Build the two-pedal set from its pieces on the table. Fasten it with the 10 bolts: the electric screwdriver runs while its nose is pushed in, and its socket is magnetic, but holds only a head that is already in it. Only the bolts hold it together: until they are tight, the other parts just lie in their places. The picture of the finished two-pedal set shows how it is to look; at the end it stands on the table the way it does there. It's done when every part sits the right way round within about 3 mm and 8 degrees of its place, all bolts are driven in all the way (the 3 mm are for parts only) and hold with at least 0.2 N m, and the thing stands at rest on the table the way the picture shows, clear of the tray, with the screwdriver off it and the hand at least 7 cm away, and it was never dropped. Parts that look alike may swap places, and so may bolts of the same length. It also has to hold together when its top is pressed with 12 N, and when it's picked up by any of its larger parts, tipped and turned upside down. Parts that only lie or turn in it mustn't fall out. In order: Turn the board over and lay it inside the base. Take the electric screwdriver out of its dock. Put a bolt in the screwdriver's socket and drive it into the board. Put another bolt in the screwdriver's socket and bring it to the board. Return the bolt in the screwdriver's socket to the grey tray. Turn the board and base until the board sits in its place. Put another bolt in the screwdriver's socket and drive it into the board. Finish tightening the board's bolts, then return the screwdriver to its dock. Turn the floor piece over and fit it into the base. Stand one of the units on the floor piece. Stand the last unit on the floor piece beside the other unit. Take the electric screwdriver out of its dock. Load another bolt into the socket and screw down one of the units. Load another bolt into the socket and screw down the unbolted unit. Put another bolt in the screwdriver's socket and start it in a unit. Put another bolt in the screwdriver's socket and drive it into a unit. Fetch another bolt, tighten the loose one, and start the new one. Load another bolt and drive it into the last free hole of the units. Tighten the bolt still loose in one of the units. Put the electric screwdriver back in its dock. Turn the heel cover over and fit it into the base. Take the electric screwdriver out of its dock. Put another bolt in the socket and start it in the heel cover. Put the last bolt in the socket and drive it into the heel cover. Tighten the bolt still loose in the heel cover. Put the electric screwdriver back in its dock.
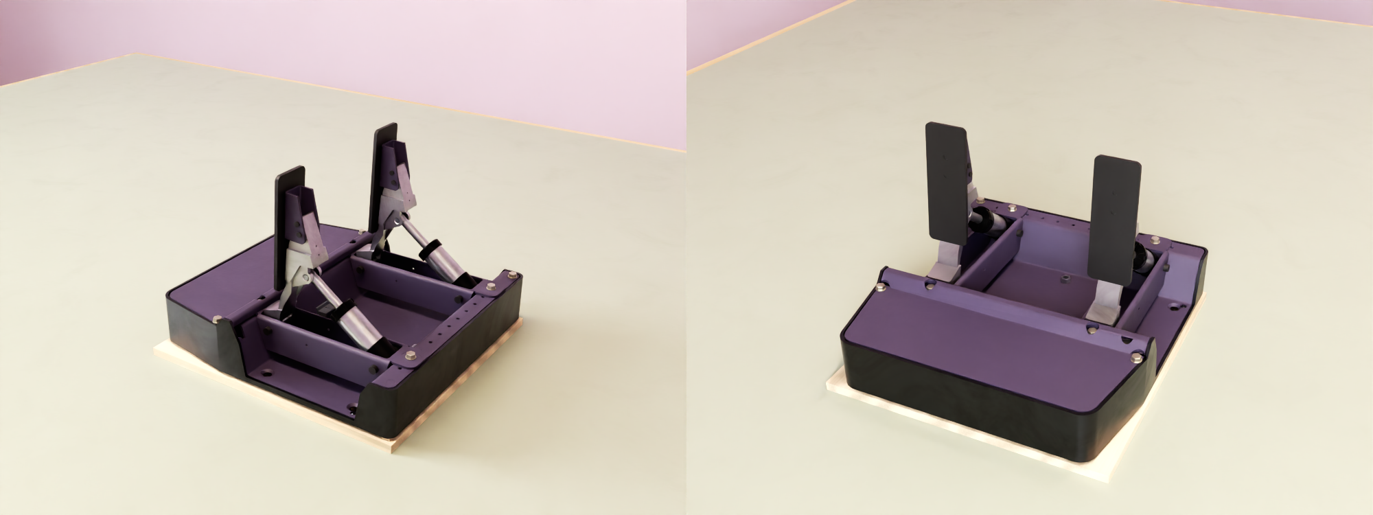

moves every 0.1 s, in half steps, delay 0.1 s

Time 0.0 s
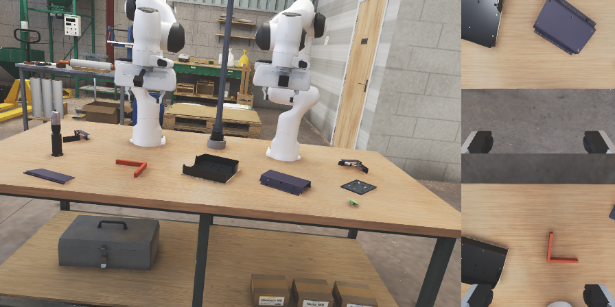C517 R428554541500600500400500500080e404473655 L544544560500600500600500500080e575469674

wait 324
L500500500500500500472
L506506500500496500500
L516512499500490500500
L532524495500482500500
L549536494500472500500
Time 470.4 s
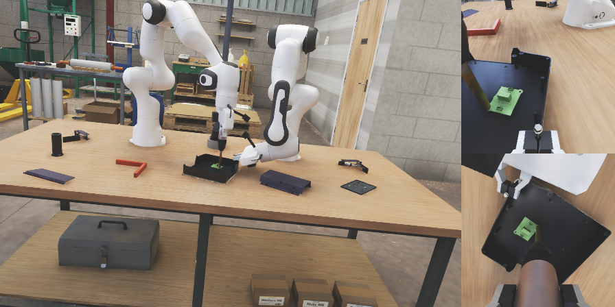C517 R497591602500600500516500401037e419474661 L511621618407534516517500599002e560486635

R498502501500560500500
R500502500500560500500
R500502500500560500500
R500502500500560500500
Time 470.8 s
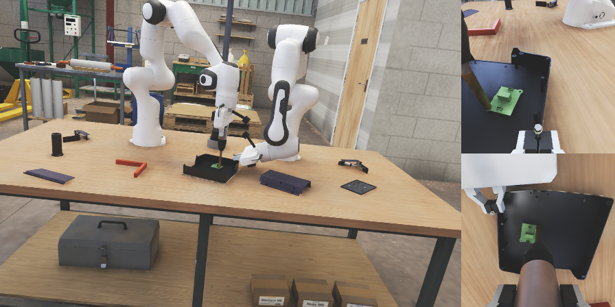C517 R497591602500600500471500404037e419474662 L511621618407534516517500599002e560486635

R500498500500560500500
R499500498500558500500
R499500498500558500500
R500500500500560500500
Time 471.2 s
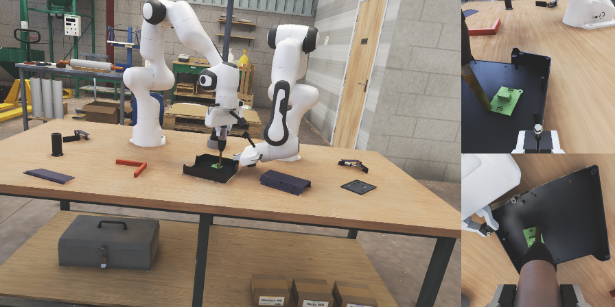C517 R497592602500600500432500427037e419474662 L511621618407534516517500599002e560486635

R500500500498560501500
R499500498500558500500
R499500498500558500500
R500500500500558500500
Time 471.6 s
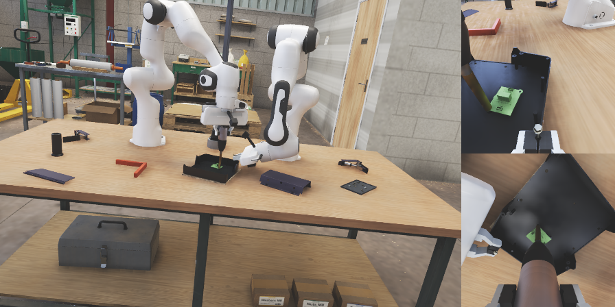C517 R497592602500600500409500459037e420474662 L511621618407534516517500599002e560486635

R500500500500558500500
R500500500500560500500
R500500500500560500500
R500500500500558500500
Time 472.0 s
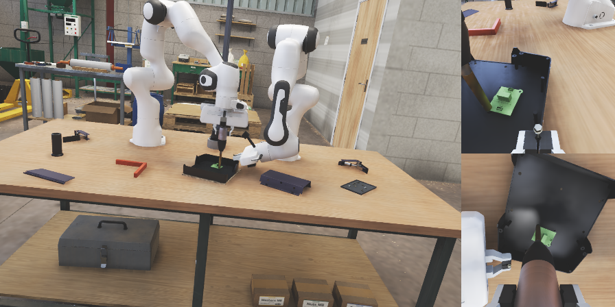C517 R496592602500600500400500509037e420474662 L511621618407534516517500599002e560486635

R500500500500556500500
R500500500500556500500
R501500502500548500500
R500500500500536500500
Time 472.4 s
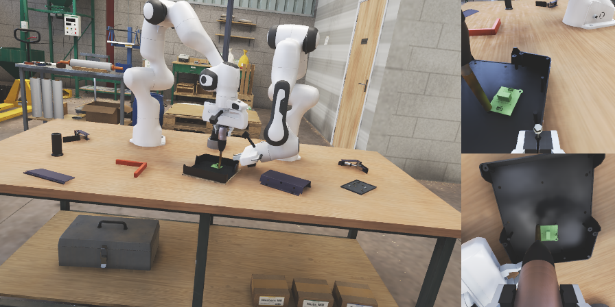C517 R497592602499600499413499549037e420474662 L511621618407534516517500599002e560486635

R500500500500522500500
R500500500500510500500
hold
hold
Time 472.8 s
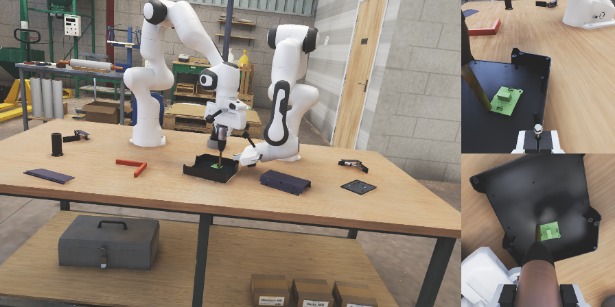C517 R496592602499600500421500561037e420474662 L511621618407534516517500599002e560486635

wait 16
L503504501
L504502501
L510498499
L518494498
L527488497
L535482496
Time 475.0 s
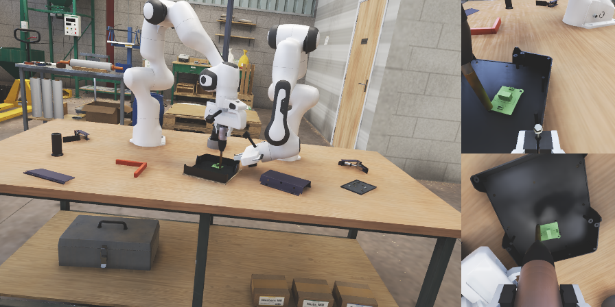C517 R497591602501600500421501561037e420474662 L513620617407534515516500599003e561486635

L544480493
L548480492
L545482491
L538486493
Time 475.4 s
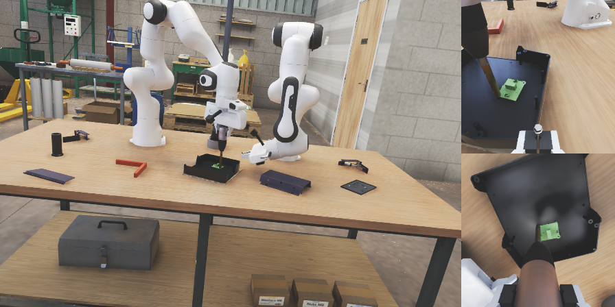C517 R497592602500600500421500561037e420474662 L521616616407535515516500599002e566483638

L526490495
L514494497
hold
hold
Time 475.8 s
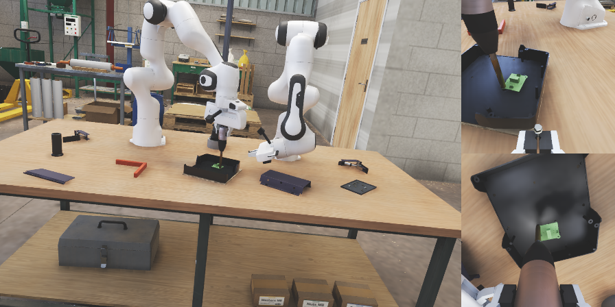C517 R497592602500600500421500561037e420474662 L527614615407534515516500599002e569481640

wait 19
L502500499
L511500494499500496500
L524502485499500492500
L543502472499500485500
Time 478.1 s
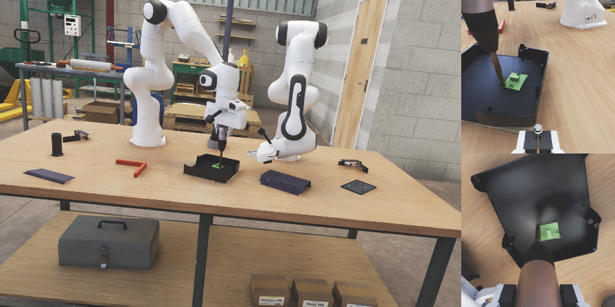C517 R497592602500600500421500561037e420474662 L528614615408535515516500599002e570481640

L561504462497500480500
L575506455495500474500
L585508451495500472500
L589508452494500470500
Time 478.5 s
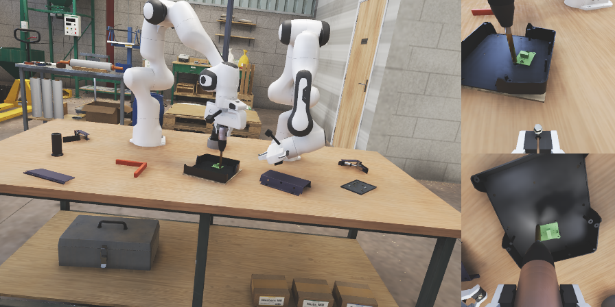C517 R497592602500600500421500561037e420474662 L541615607413548514516500599002e573479642

L590508454494500470500
L591508458494500470500
L594508461493500468500
L594508465495500468500
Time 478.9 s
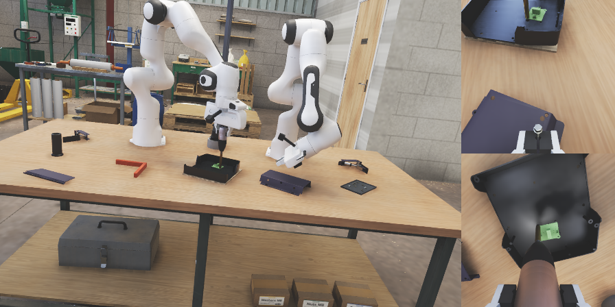C517 R497592602500600500421500561037e420474662 L560617598425565512516500599002e577478644

L593508468496500470500
L597508468496500470500
L600508471493500468500e502504493
L602508475493500468500
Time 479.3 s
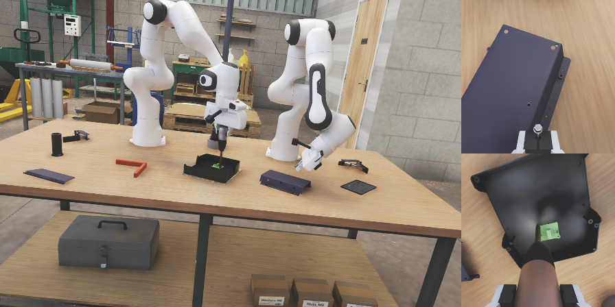C517 R497592602500600500421500561037e420474662 L581618591441580510516500599002e579478644

L601508480496500470500
L602510482496500470500
L601514486493500468500
L600514490493500468500
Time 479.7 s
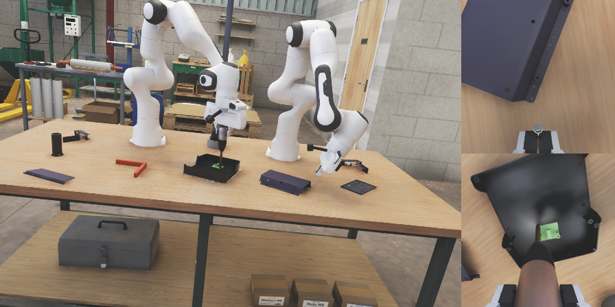C517 R497592602500600500421500561037e420474662 L602620586460591507516500599002e580480641

L601514497496500470500
L601516499496500470500
L599518504496500470500
L592520510495500472500e501524466
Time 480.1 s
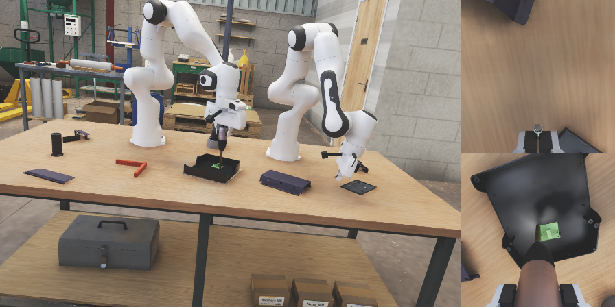C517 R497592602500600500421500561037e420474662 L624622585480598503516500599002e581483636

L585522513495500474500
L563526512498500482500
L541528509498500488500
L519526506
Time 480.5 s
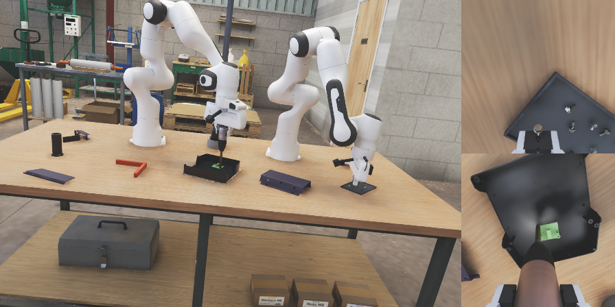C517 R497592602500600500421500561037e420474662 L640626587496600501516500599002e583488629

L505522502
L500516500
L500510500
L502506499
